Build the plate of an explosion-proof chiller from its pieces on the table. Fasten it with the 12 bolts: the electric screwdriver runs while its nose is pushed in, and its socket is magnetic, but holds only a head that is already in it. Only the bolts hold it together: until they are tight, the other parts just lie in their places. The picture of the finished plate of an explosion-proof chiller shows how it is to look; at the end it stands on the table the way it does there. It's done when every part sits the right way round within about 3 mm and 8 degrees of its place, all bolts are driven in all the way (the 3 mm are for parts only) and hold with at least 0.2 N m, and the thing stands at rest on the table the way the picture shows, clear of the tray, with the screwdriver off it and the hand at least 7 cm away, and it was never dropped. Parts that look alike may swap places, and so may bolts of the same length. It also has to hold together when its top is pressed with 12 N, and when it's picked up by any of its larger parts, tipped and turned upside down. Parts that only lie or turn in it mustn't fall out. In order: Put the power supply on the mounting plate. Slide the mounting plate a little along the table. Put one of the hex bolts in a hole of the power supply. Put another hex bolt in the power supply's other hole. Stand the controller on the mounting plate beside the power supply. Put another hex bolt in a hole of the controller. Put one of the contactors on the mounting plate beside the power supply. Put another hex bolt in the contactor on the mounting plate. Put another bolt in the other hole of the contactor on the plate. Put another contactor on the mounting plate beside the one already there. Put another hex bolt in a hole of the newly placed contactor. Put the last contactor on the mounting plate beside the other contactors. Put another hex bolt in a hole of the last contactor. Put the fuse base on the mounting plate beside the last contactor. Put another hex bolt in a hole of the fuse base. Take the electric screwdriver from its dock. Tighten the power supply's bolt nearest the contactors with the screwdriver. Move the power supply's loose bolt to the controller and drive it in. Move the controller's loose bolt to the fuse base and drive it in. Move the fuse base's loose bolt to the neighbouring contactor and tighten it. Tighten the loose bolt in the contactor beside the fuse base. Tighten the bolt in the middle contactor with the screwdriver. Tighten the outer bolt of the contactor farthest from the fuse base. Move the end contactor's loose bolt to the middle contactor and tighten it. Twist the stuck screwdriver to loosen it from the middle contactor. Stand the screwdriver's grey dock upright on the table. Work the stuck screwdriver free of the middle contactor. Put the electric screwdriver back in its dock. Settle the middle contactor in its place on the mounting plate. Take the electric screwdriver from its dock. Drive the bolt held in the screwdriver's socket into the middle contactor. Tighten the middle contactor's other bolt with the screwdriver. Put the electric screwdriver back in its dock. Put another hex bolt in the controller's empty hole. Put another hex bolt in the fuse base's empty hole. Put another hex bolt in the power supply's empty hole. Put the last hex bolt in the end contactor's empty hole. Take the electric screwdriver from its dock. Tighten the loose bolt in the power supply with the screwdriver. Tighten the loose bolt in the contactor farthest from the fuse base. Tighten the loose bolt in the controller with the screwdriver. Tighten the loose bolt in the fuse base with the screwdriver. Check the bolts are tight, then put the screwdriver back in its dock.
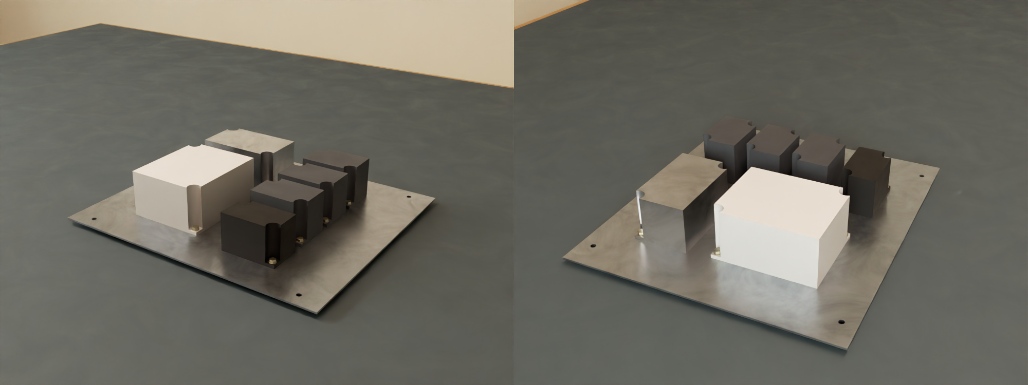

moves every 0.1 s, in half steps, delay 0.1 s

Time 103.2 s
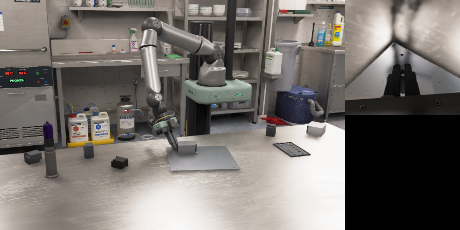C517 R508648607543583465562501578006e476525678

hold
hold
hold
hold
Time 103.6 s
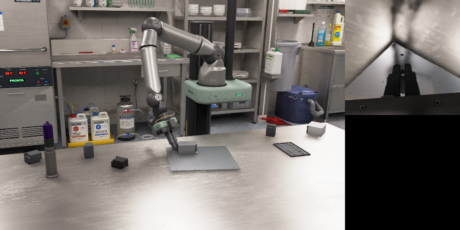C517 R508648607543583465562501578006e476525678

hold
hold
hold
hold
hold
